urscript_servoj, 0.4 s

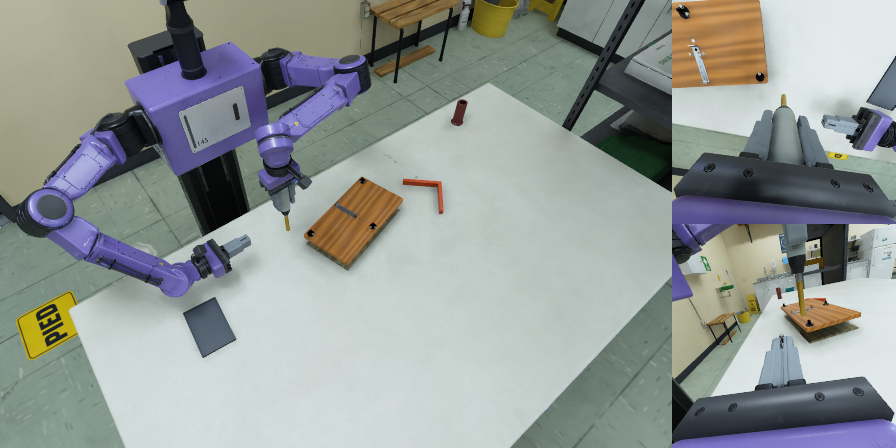R joints 106 55 28 110 53 -65 46, 400 -110 104, 0 100 -4, 100 0 -1, 3. L joints 108 22 87 99 -38 -111 -66, 442 8 232, 1 1 -100, 1 -100 -1, 32. Torso joints 688. Base. Camera 1097 -345 1088, -47 38 -79, 63 78 0
servoj([1.8478, 0.9637, 0.4908, 1.9198, 0.9281, -1.1424, 0.8035]) # right
rq_move(248) # right
servoj([1.8813, 0.3791, 1.5162, 1.7323, -0.6625, -1.9328, -1.1576]) # left
rq_move(169) # left
set_torso([0.688])
set_base([0.000, 0.000, 0.0000])

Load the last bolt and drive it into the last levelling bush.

servoj([1.8375, 0.9603, 0.4937, 1.9144, 0.9305, -1.1448, 0.7980]) # right
rq_move(240) # right
servoj([1.9754, 0.1220, 1.5524, 1.5826, -0.5504, -1.9482, -1.0602]) # left
rq_move(255) # left
set_torso([0.691])
set_base([0.000, 0.000, 0.0001])
